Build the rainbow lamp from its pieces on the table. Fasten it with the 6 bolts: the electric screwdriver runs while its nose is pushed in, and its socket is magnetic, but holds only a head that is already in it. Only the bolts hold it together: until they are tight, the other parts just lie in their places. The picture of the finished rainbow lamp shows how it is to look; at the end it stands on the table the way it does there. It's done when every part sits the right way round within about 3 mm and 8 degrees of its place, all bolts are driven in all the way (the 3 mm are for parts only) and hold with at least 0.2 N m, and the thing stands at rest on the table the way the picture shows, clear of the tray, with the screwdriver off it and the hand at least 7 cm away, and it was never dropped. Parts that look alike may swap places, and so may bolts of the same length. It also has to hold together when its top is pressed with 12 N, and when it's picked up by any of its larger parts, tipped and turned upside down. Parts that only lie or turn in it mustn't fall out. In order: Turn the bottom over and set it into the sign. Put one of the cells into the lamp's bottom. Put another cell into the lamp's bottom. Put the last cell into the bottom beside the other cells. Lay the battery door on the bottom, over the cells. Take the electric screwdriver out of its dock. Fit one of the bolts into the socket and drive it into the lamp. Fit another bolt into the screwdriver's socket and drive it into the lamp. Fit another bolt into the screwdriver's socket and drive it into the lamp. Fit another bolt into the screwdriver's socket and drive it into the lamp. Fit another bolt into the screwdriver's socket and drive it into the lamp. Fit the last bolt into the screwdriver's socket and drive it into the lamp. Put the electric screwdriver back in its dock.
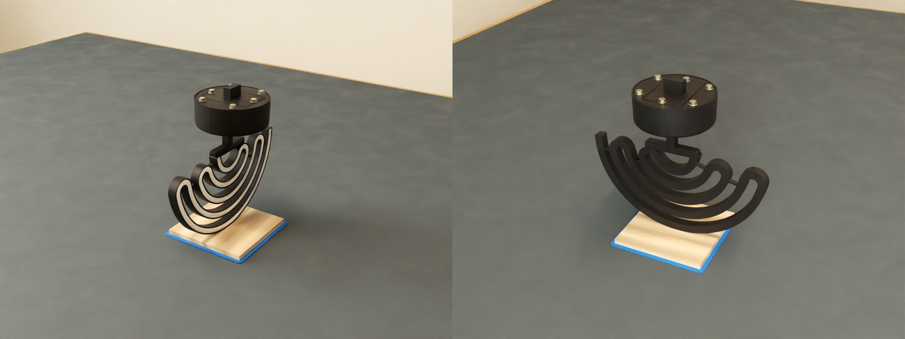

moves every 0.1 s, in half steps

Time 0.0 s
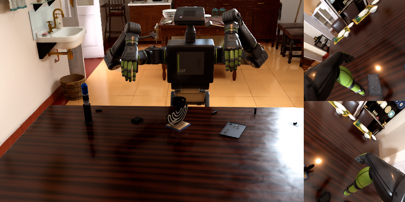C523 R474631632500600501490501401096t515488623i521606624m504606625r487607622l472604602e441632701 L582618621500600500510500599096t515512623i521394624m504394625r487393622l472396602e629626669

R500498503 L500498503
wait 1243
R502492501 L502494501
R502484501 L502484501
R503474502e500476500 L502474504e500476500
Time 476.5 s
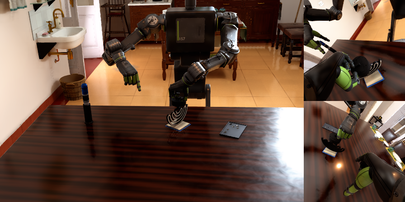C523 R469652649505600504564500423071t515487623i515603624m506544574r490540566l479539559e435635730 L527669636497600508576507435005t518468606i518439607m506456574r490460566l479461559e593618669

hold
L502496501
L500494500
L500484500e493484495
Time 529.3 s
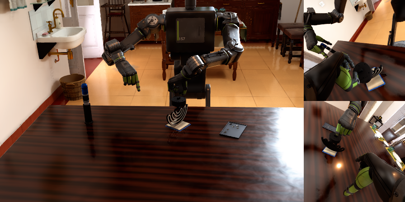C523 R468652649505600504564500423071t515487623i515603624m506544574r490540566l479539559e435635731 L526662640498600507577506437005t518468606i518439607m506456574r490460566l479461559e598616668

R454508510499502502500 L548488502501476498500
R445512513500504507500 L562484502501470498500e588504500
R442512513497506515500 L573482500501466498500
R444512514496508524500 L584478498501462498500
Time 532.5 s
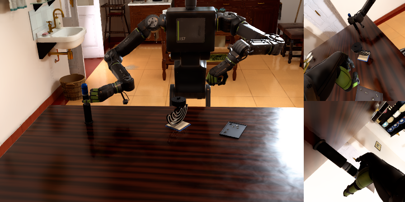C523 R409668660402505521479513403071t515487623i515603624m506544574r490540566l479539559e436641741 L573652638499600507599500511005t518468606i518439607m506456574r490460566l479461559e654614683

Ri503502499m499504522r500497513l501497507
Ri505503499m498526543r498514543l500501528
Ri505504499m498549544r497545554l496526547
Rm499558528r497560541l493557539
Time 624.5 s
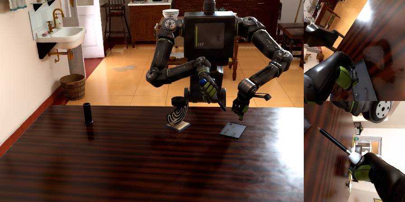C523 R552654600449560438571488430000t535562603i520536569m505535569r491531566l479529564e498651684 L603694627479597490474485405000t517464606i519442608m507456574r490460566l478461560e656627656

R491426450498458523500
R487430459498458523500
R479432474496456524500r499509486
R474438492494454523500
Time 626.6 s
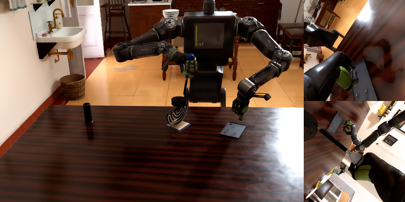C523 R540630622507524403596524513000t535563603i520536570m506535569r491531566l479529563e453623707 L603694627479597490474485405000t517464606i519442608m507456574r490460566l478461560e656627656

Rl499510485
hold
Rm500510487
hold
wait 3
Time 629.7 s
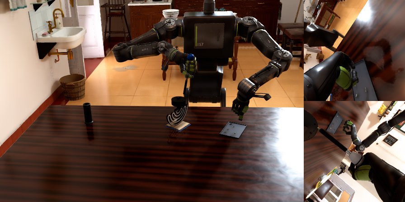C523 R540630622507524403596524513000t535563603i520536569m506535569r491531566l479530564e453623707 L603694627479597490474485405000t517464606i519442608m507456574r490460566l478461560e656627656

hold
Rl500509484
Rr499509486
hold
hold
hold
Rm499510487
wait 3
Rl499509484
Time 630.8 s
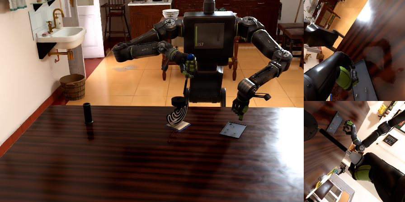C523 R540630622507524403596524513000t535563603i520536569m505535569r491531566l479530564e453623707 L603694627479597490474485405000t517464606i519442608m507456574r490460566l478461560e656627656

Rm500510487
hold
hold
Rr499509486
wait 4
Rl500509483
hold
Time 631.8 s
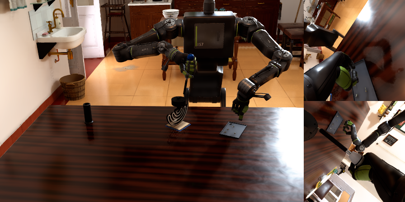C523 R540630622507524403596524513000t535563603i520536569m505535569r491531566l479529563e453623707 L603694627479597490474485405000t517464606i519442608m507456574r490460566l478461560e656627656

hold
hold
hold
Rl500510484
hold
Ri501509489
hold
Rm501510487
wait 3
Rl500510485
hold
Rm500510487
hold
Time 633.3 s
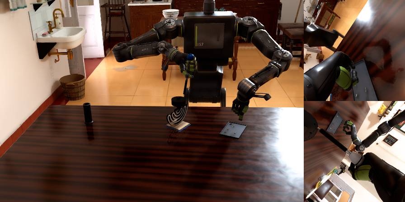C523 R540630622507524403596524513000t535563603i520536570m506535569r491531566l479529563e453623707 L603694627479597490474485405000t517464606i519442608m507456574r490460566l478461560e656627656

hold
Rl499510485
hold
Ri502508488
Rm499509486
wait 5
Rm500510487
hold
Ri501508488
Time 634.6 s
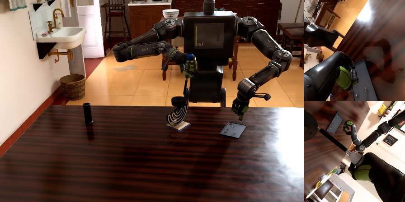C523 R540630622507524403596524513000t535563603i520536569m505535569r491531566l479529563e453623707 L603694627479597490474485405000t517464606i519442608m507456574r490460566l478461560e656627656

hold
Rl500510485
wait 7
Rr499509487
hold
hold
Rl499510485
Rm501510487
hold
hold
Rm500510487
Ri501509489
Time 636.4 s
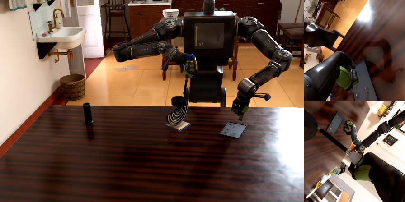C523 R540630622507524403596524513000t535563603i520536569m506535569r491531566l479529563e453623707 L603694627479597490474485405000t517464606i519442608m507456574r490460566l478461560e656627656

hold
hold
hold
Rr499509486
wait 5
Rl500510486
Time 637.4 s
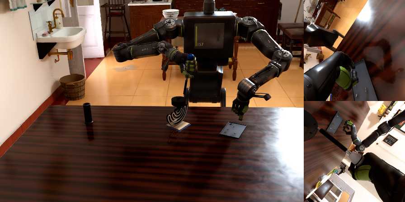C523 R540630622507524403596524513000t535563603i520536570m506535569r491531566l479530563e453623707 L603694627479597490474485405000t517464606i519442608m507456574r490460566l478461560e656627656

Rm499510487
Ri501508488
Rl500510485
hold
hold
hold
Rm500510487
hold
hold
Rl499510485
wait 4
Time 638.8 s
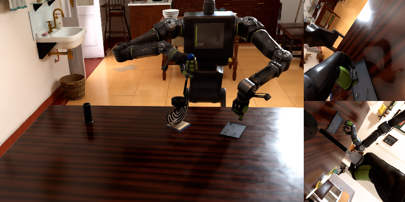C523 R540630622507524403596524513000t535563603i520536569m505535569r491531566l479530564e453623707 L603694627479597490474485405000t517464606i519442608m507456574r490460566l478461560e656627656

Rm501510487
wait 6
Rm500510487
hold
hold
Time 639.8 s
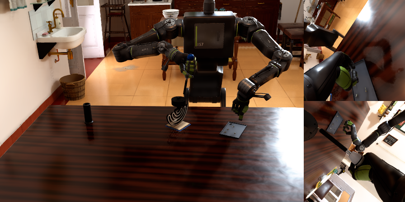C523 R540630622507524403596524513000t535563603i520536569m506535569r491531566l479530564e453623707 L603694627479597490474485405000t517464606i519442608m507456574r490460566l478461560e656627656

hold
hold
hold
Rm499510487
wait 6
Rm500510487
hold
Rl500510484
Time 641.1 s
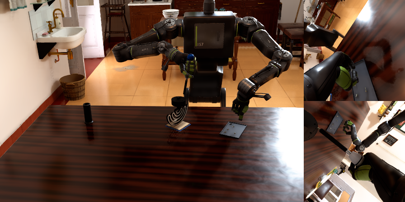C523 R540630622507524403596524513000t535563603i520536569m505535569r491531566l479530563e453623707 L603694627479597490474485405000t517464606i519442608m507456574r490460566l478461560e656627656

hold
Rr500509486
hold
hold
Rm501510488
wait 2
Rm500510487
Rr499509486
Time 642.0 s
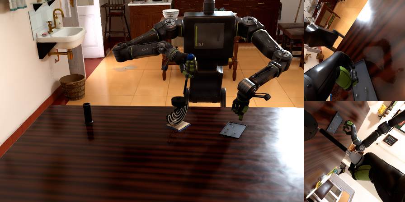C523 R540630622507524403596524513000t535563603i520536569m506535570r491531566l479529563e453623707 L603694627479597490474485405000t517464606i519442608m507456574r490460566l478461560e656627656

hold
Rl499510485
hold
hold
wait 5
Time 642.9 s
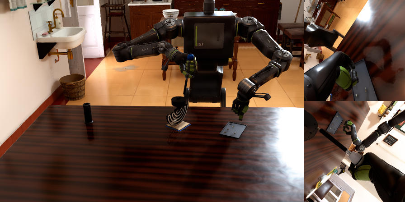C523 R540630622507524403596524513000t535563603i520536569m506535570r491531566l479529563e453623707 L603694627479597490474485405000t517464606i519442608m507456574r490460566l478461560e656627656

Rm499510487
hold
hold
hold
hold
Rr499509485
hold
hold
Rm500510487
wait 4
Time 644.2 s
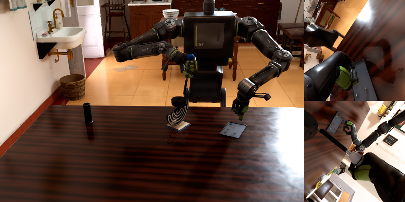C523 R540630622507524403596524513000t535563603i520536569m505535570r491531565l479529563e453623707 L603694627479597490474485405000t517464606i519442608m507456574r490460566l478461560e656627656

hold
Ri502508488m501509486
hold
R502498504r499509486
R502504504
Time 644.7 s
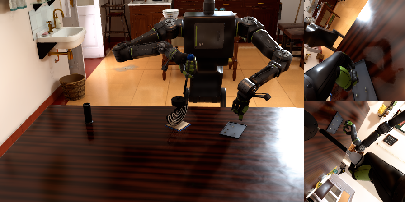C523 R540630622507524403596524513000t535563603i520536569m506535569r491531565l479529563e453623707 L603694627479597490474485405000t517464606i519442608m507456574r490460566l478461560e656627656

R504510505i501508488m500510487
R504512505
R504510505
R503508502502500501500
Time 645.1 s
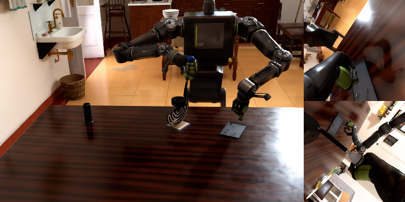C523 R540633623507524403596524513000t535563603i520536569m506535569r491531565l479529563e453624707 L603694627479597490474485405000t517464606i519442608m507456574r490460566l478461560e656627656

R504504501
R506502499
R504502501500500500500
R501500506498500499500
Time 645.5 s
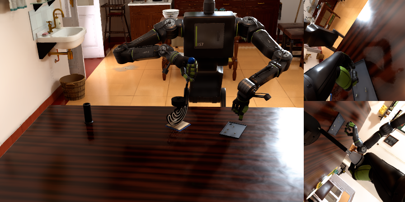C523 R541634622507523403596524513000t535563603i520536569m506535569r491531565l479529563e454625707 L603694627479597490474485405000t517464606i519442608m507456574r490460566l478461560e656627656

R496496509496500495500m499510487
R491492513491500492500
R487490518488500489500
R486490520488500489500l500510484
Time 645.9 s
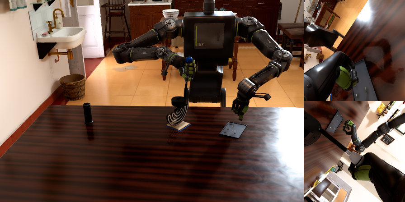C523 R539633624508517402597520511000t535563603i520536569m505535569r491531565l479529563e452626713 L603694627479597490474485405000t517464606i519442608m507456574r490460566l478461560e656627656

R488490521488500489500
R490492518490500490500m500510487
R494494513493500493500
R497494508
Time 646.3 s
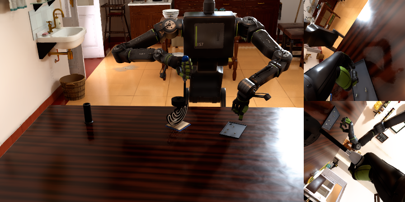C523 R536632628509508401599513510000t535563603i520536569m505535569r491531565l479529563e450628720 L603694627479597490474485405000t517464606i519442608m507456574r490460566l478461560e656627656

Rl500510485
hold
hold
hold
hold
hold
Rl499510485
hold
Ri501509489
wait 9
Ri501508488m501510488
Rl500510485
hold
hold
hold
hold
Rm500510487
hold
hold
hold
Rm499510487
hold
hold
hold
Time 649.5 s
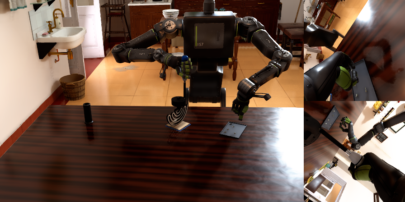C523 R536631628509508401599513510000t535563603i520536569m505535569r491531566l479529563e450628721 L603694627480597490474485405000t517464606i519442608m507456574r490460566l478461560e656627656

Rr499509487
Rm500510487
hold
hold
hold
Rl499510486
hold
hold
hold
hold
hold
hold
hold
Rl500510485
Rm501510487
Rr500509486
hold
hold
Rr499509486
Rm500510487
hold
hold
hold
hold
Rm499510487l499509485
hold
hold
hold
hold
hold
hold
hold
Rm500510487
hold
hold
hold
Rl500510484
hold
Rr499509486
hold
hold
hold
Rm501509486
hold
hold
hold
Rm500510487
hold
hold
hold
hold
hold
Rl499510485
hold
Rm499510487
hold
Rl500510485
hold
Rm500510487
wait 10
Ri502508489l499510485
hold
R503498502
R503502502
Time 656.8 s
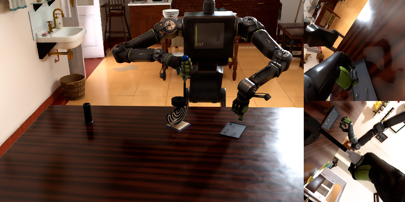C523 R536631628509508401599513510000t535563603i520536569m505535569r491531566l479529563e450628720 L603694627480597490474485405000t517464606i519442608m507456574r490460566l478461560e656627656

R502506501
R502508501
R502510501
L502498501
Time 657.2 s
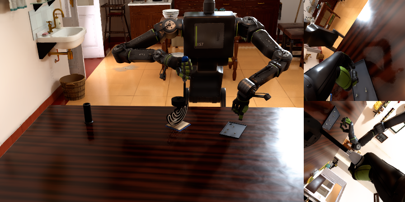C523 R536632628509508401599513510000t535563603i520536569m505535569r491531566l479529563e450628720 L603694627479597490474485405000t517464606i519442608m507456574r490460566l478461560e656627656

R503504500m501510487r499509485
Ri501508488l500510485
R502506501
hold
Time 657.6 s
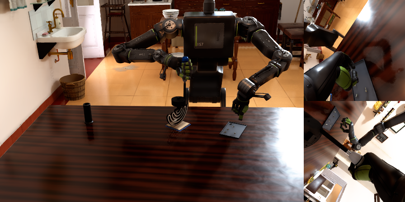C523 R536633627509509401599513510000t535563603i520536569m506535569r491531565l479529563e450628720 L603694627480597490474485405000t517464606i519442608m507456574r490460566l478461560e656627656

R500504500
Rm500510488r499509486
hold
R502506501
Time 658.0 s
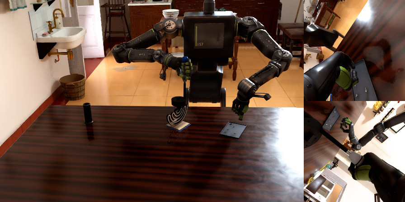C523 R536633627509509401599513511000t535563603i520536569m506535569r491531565l479529563e450628720 L603694627479597490474485405000t517464606i519442608m507456574r490460566l478461560e656627656

hold
hold
hold
hold
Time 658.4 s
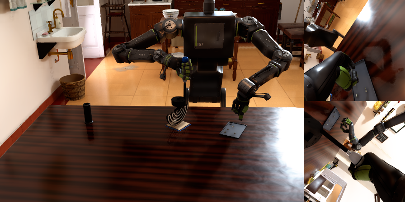C523 R536633627509509401599513511000t535563603i520536569m506535569r491531565l479529563e450628720 L603694627480597490474485405000t517464606i519442608m507456574r490460566l478461560e656627656

hold
hold
hold
R502506501m499510487
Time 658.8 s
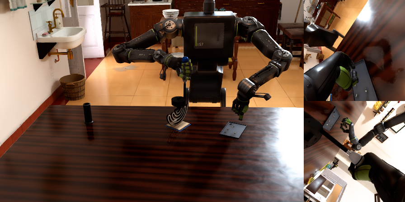C523 R536633627509509401599513511000t535563603i520536569m506535569r491531565l479529563e450628720 L603694627480597490474485405000t517464606i519442608m507456574r490460566l478461560e656627656

hold
R500504500i501509489
hold
hold
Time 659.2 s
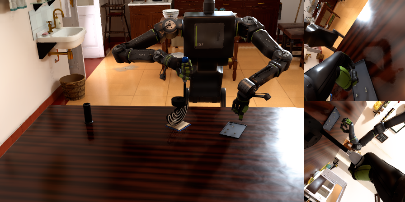C523 R536633627509509401599513511000t535563603i520536570m505535569r491531565l479529563e450628720 L603694627479597490474485405000t517464606i519442608m507456574r490460566l478461560e656627656

R502504501m500510487
Rr500509486l500510486
R502506501
hold
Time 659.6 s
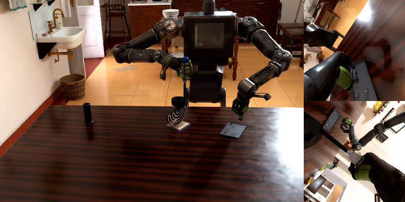C523 R536633627509509401599513511000t535563603i520536570m505535569r491531565l479530563e451628720 L603694627480597490474485405000t517464606i519442608m507456574r490460566l478461560e656627656

hold
hold
Rm501510487
hold
